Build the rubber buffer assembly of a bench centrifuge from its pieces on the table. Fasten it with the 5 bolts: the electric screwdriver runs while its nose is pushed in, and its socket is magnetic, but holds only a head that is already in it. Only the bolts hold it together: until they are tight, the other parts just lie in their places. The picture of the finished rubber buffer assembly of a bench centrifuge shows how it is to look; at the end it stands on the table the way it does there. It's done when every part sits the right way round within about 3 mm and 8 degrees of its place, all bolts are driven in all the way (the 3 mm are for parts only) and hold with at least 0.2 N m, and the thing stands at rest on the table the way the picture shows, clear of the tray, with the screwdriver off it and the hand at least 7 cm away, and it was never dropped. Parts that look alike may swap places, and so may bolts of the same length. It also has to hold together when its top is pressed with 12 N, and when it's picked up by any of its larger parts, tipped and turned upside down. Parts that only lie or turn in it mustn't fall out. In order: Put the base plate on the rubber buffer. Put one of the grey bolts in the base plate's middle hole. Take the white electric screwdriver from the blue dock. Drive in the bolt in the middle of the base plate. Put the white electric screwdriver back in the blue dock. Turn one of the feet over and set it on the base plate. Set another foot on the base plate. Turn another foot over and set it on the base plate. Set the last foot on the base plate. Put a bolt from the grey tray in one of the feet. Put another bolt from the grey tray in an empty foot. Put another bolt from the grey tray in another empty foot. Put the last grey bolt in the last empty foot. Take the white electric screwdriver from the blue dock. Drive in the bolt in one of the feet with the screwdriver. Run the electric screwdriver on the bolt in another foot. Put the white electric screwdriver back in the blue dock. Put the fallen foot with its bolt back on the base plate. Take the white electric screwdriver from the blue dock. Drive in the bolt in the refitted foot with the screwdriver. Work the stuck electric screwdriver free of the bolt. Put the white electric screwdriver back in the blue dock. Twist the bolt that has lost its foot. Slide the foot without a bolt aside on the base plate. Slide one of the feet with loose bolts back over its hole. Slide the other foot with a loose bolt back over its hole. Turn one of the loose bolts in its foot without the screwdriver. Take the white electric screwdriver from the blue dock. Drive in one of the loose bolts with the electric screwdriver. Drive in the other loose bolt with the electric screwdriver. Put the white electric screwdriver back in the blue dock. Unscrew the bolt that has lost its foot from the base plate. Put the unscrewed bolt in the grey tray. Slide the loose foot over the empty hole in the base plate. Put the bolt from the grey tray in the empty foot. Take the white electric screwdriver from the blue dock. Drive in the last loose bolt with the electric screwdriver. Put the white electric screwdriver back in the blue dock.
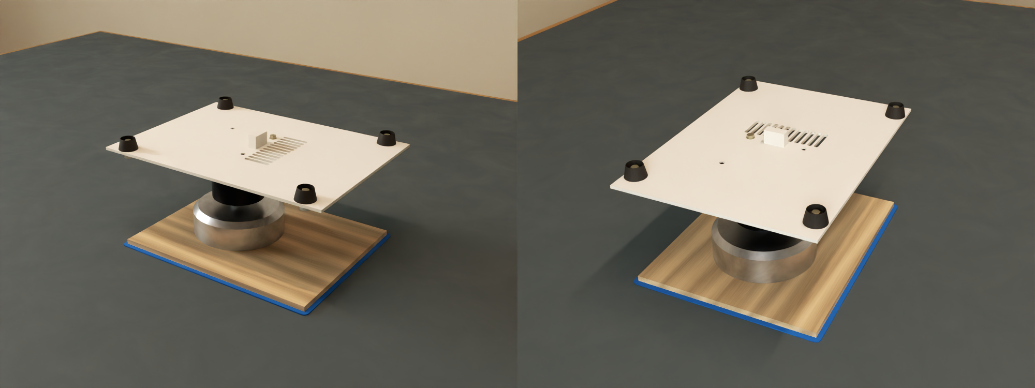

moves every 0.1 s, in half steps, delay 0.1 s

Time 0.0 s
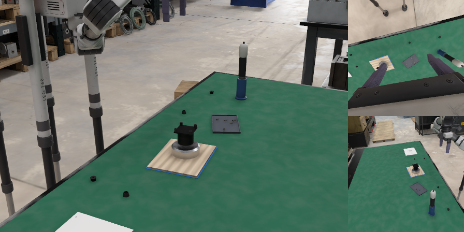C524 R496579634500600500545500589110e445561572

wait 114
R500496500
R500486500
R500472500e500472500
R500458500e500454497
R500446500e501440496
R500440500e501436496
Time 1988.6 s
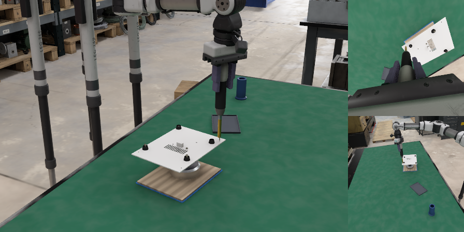C524 R529606529497600505416500446034e462556585

hold
hold
hold
hold
hold
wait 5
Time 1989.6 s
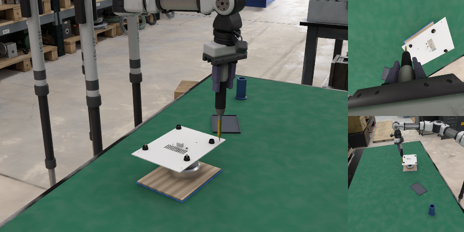C524 R529606529497600505416500446034e462556585

hold
hold
hold
hold
hold
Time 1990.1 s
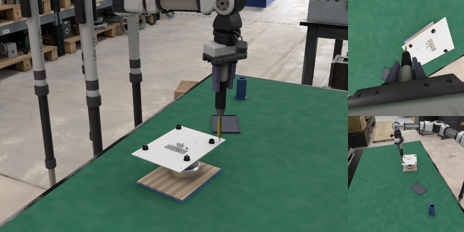C524 R529606529497600505416500446034e462556585

hold
hold
hold
hold
hold
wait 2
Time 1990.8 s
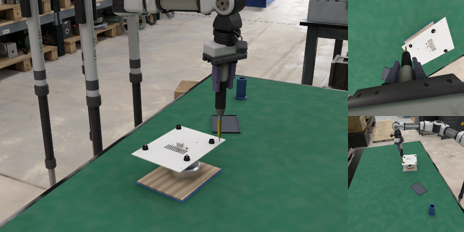C524 R529606529497600505416500446034e462556585

hold
hold
hold
hold
hold
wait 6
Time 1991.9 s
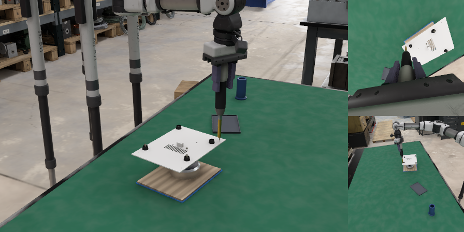C524 R529606529497600505416500446034e462556585

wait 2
R500498503
R500500503
R500500503
hold
R502500501
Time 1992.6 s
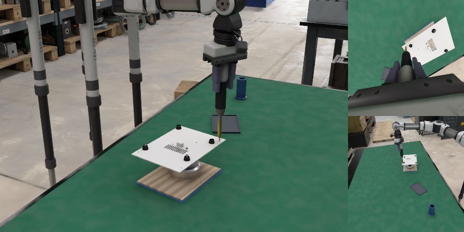C524 R529606530497600505416500446034e462556585

R502502501
R500502500
R497502500
hold
R499502502
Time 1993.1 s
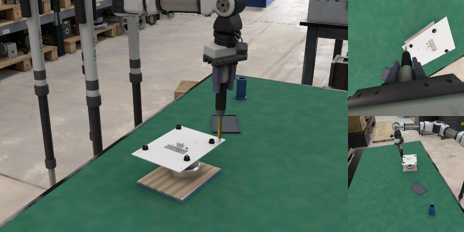C524 R529607530497600505416500446034e462556585

R500502500
R500504500
R500498500
hold
hold
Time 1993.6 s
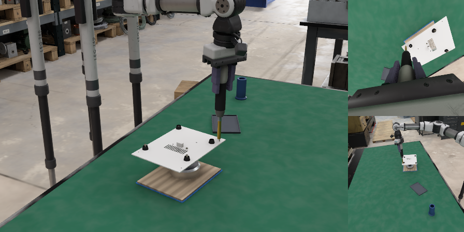C524 R529607530497600505416500446034e462556585

hold
hold
hold
hold
hold
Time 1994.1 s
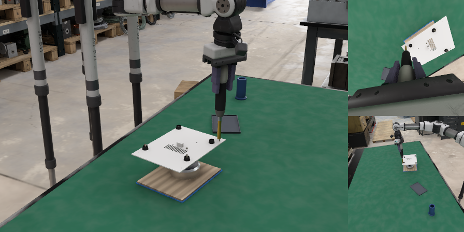C524 R529607530496600505416500446034e462556585

hold
hold
hold
hold
R504500498
